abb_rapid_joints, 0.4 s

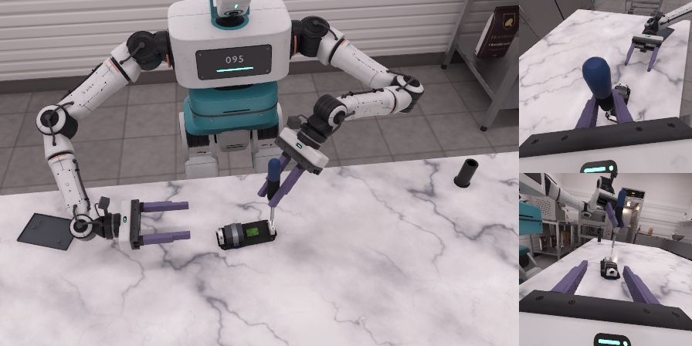R joints 50 59 -76 74 -11 73 -115, 454 -182 837, 1 100 -7, 100 -1 0, 85. L joints 73 45 -64 116 80 -63 7, 496 35 945, 35 -61 -71, -87 -50 0, 30. Torso joints 274. Base. Camera 1164 -101 1821, -65 11 -76, 16 99 0
T_ROB_R: MoveAbsJ [49.6,58.8,-75.7,74.3,-10.8,73.3,-115.3], vmax, fine, tool0;
T_ROB_R: g_MoveTo 85.5;
T_ROB_L: MoveAbsJ [73.0,45.4,-63.8,115.6,79.8,-62.7,7.0], vmax, fine, tool0;
T_ROB_L: g_MoveTo 30.2;
Set_torso [274.2];
Set_base [0.0,0.0,0.0];

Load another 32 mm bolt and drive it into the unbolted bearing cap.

T_ROB_R: MoveAbsJ [49.6,58.8,-75.7,74.4,-10.8,73.2,-115.3], vmax, fine, tool0;
T_ROB_L: MoveAbsJ [72.4,45.8,-64.0,115.7,79.8,-62.4,6.0], vmax, fine, tool0;
T_ROB_L: g_MoveTo 0.0;
Set_base [-0.1,0.0,0.0];
